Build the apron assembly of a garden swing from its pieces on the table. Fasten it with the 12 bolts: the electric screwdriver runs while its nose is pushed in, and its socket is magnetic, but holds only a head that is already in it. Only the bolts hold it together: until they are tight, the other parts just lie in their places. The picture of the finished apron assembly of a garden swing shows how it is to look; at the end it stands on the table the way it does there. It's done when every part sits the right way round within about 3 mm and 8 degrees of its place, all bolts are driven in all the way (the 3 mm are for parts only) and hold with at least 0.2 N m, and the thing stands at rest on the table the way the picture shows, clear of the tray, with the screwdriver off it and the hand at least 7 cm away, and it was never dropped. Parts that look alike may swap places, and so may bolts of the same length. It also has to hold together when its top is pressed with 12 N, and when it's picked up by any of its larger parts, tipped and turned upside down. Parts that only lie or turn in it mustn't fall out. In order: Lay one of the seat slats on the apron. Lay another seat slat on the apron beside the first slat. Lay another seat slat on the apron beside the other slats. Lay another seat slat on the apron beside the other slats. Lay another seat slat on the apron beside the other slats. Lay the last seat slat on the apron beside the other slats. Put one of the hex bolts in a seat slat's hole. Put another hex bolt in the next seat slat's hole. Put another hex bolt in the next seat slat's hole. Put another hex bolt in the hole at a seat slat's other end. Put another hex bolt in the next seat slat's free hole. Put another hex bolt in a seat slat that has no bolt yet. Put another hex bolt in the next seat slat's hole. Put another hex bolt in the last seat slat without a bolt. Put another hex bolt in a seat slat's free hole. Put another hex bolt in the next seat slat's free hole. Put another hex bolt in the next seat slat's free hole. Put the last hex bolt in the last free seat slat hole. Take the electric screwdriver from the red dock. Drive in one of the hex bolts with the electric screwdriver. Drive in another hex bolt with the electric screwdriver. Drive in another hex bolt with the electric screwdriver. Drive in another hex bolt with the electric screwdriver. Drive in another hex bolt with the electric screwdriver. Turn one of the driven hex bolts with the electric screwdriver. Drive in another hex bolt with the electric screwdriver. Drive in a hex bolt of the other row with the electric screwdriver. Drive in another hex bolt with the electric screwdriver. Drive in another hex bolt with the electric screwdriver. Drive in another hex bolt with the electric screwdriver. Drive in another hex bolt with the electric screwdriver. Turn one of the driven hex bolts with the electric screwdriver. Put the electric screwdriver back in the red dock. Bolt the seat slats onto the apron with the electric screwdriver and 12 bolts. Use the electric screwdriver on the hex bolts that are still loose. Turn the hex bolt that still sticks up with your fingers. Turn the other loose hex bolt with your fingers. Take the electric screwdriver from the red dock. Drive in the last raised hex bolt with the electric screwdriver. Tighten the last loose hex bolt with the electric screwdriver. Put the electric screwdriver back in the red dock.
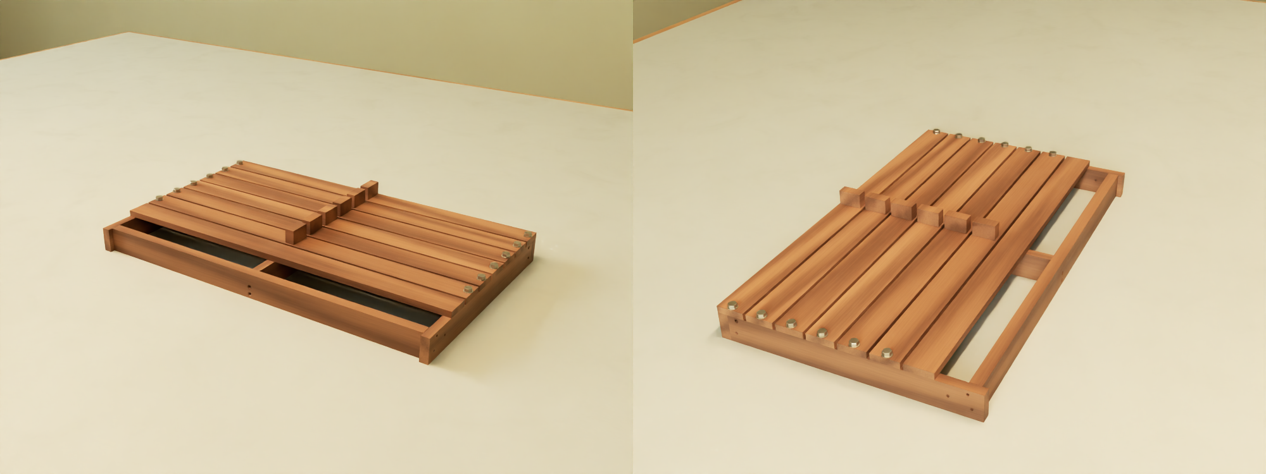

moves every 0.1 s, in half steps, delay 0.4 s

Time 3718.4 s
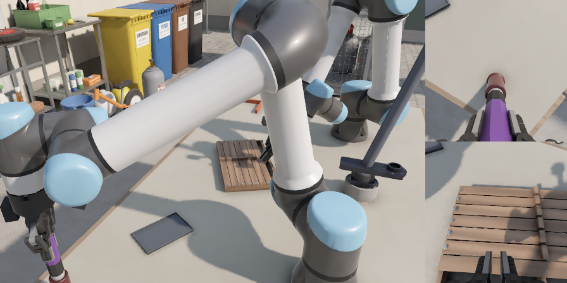C528 R542655512442581492485499599010 L417632383500600500522500402027

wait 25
R500506500
R500510500
R500512500
R503512501
R503512501
R500510500
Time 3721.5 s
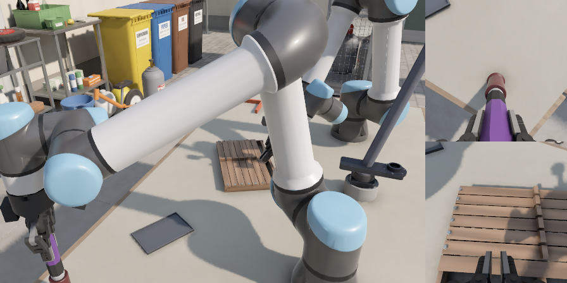C528 R542655512442581492485499599010 L417632383500600500522500402027

R500512500
R500512500
R500512500
R500510500
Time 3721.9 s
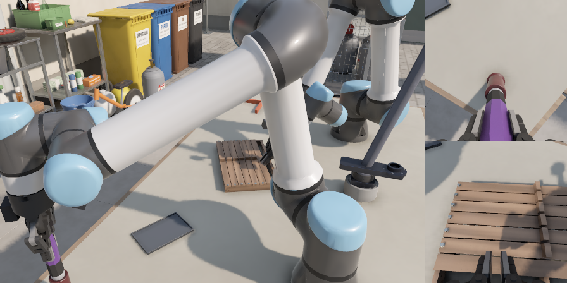C528 R542658512442581492485499599010 L417632383500600500522500402027

R500510500
R500508500
R500506500
R500504500
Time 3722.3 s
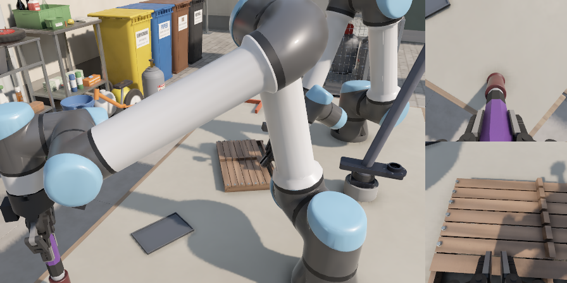C528 R542660512442581492485499599010 L417632383500600500522500402027

R500504500
R500504500
R500506500
R500508500
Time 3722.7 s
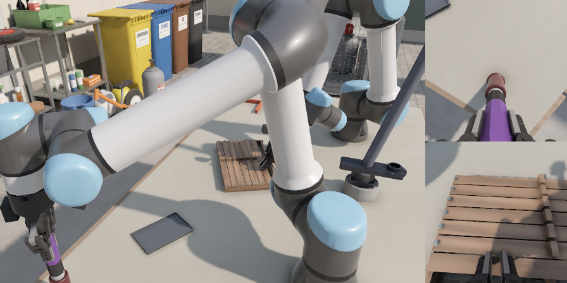C528 R542662512442581492485499599010 L417632383500600500522500402027

R500500500 L500500500
hold
hold
hold
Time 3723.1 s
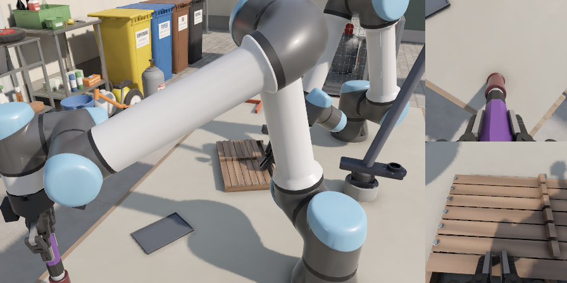C528 R542662512442581492485499599010 L417632383500600500522500402027

hold
hold
hold
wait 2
R500504500
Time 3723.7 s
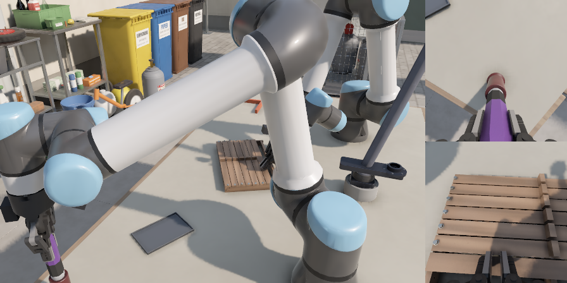C528 R542662512442581492485499599010 L417632383500600500522500402027

R500508500
R500512500
R500514500
R500516500
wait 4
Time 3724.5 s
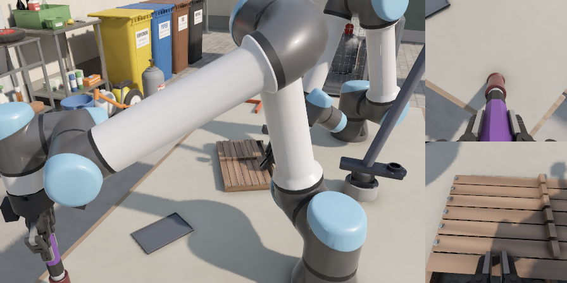C528 R542662512441581492485500599010 L417632383500600500522500402027

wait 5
L500494500
L500470500
L500442500
L499414503
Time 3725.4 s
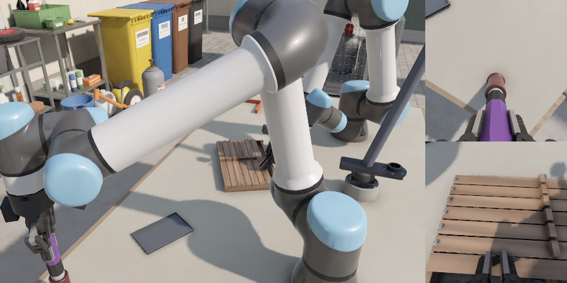C528 R542662512441581492485500599010 L417632383500600500522500402027

L498400505
L501392506
L508400511
L521416539500498500500
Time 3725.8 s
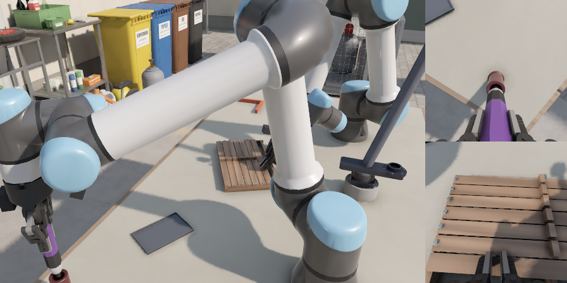C528 R542662512441581492485500599010 L417621384500600500522500402027

L536438565500494500500
L545464582500492500500
L551484588502492499500
L551496593502492499500
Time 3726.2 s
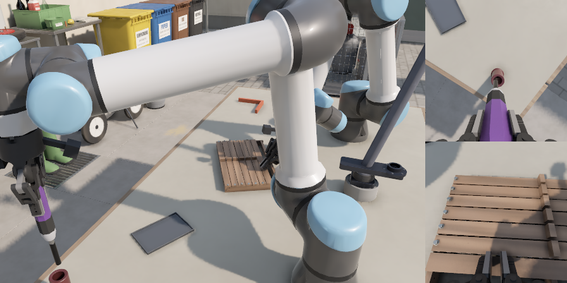C528 R542662512441580492485500599010 L419600388500600500523500403027

L548498597500490500500
L547496598500490500500
L548496597502490499500
L546500589502490499500
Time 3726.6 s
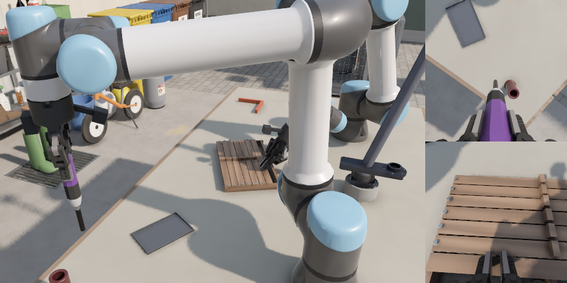C528 R542662512441581492485500599010 L430596406500600500528500404027

L545504587502490499500
L546504589502490499500
L547506590500490500500
L547506590500490500500
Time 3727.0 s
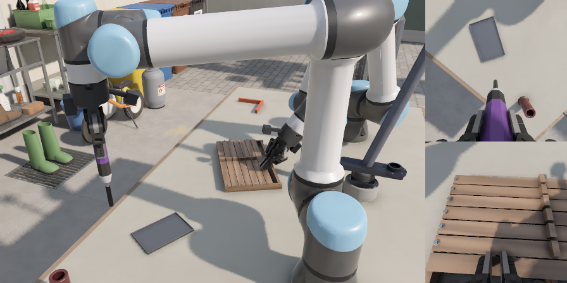C528 R542662512441581492485500599010 L440596427500600500536500407027

L547504590502492499500
L548506592502492499500
L549508594502490499500
L547508595502490499500
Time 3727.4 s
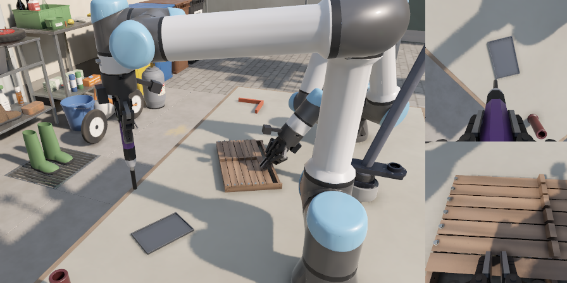C528 R542662512441581492485500599010 L450597447500600499543499410027

L547506598502490499500
L547510595502490499500
L550512591503490501500
L551514588501490502500
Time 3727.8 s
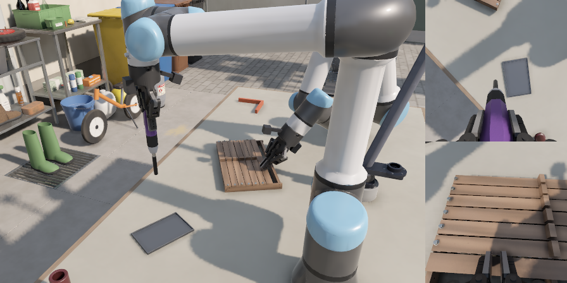C528 R542662512441581492485500599010 L461599467500600500550500413027

L548512588500490500500
L550512591502490499500
L552512595502490499500
L553512592502492499500
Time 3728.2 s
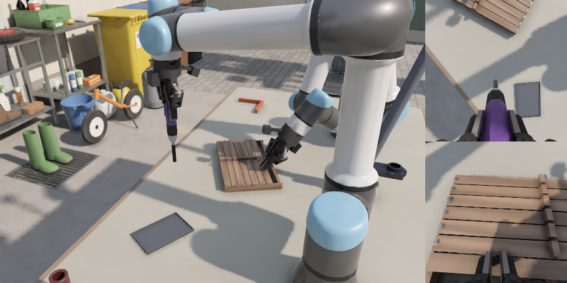C528 R542662512441581492485500599010 L472602487500600499556500417027

L552512590502492499500
L553510588502490499500
L553508588502490499500
L547510586502490499500
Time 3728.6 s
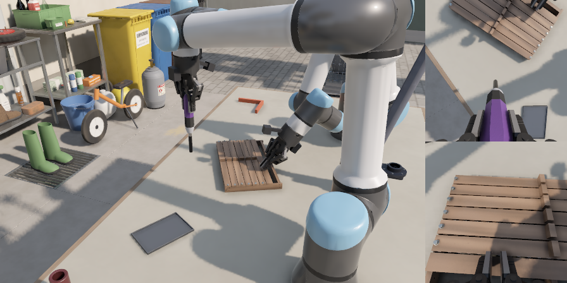C528 R542662512441581492485499599010 L484604507500600499562499422027

L546514589502490499500
L545516590500490500500
L545516594501490502500
L540516594503492501500
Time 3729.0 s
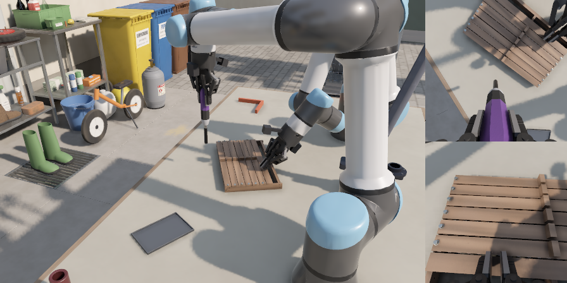C528 R542662512441581492485499599010 L495607527500600500568499427027

L539520593502494499500
L539526584502496499500
L537532576502496499500
L526534552
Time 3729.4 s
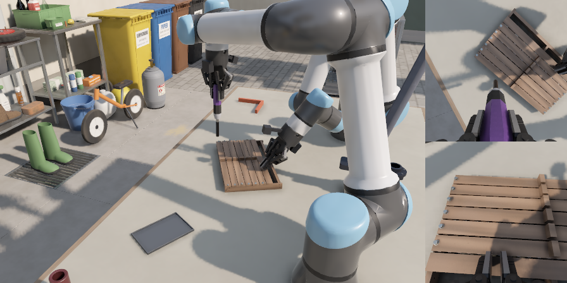C528 R542662512441581492485499599010 L505611547500600500573500432027

L514534526
L505520509
hold
hold
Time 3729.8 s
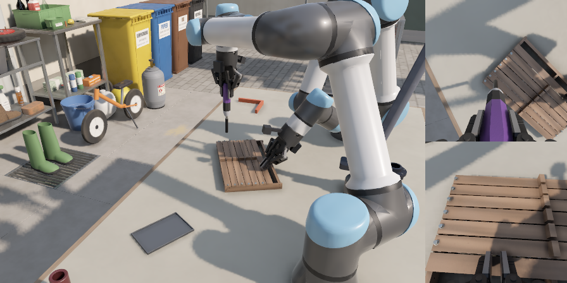C528 R542662512441581492485499599010 L512617562500600499575499434027

L500498500
hold
hold
hold
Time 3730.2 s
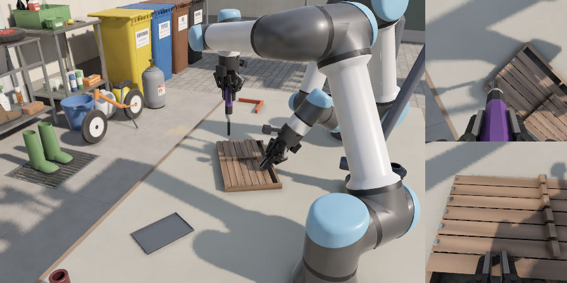C528 R542662512441580491485500599010 L513620564500600500575500434027

hold
hold
hold
hold
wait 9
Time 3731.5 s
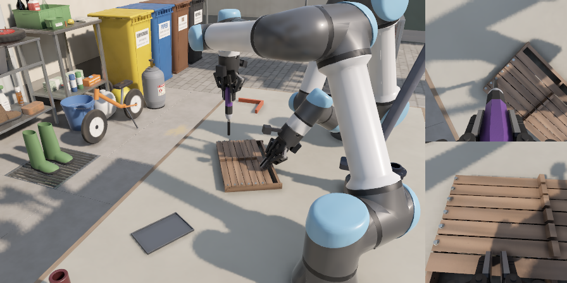C528 R542662512441581492485500599010 L513620564500600500575500434027

hold
hold
hold
hold
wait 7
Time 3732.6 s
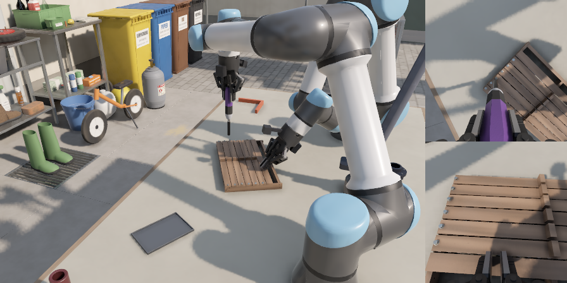C528 R542662512441581492485500599010 L513620564500600500575500434027

hold
hold
hold
hold
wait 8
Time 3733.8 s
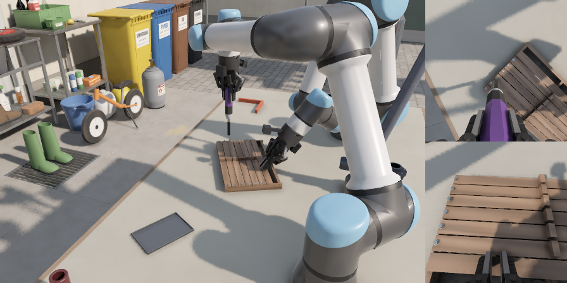C528 R542662512441581492485500599010 L513620564500600500575500434027

hold
hold
hold
hold
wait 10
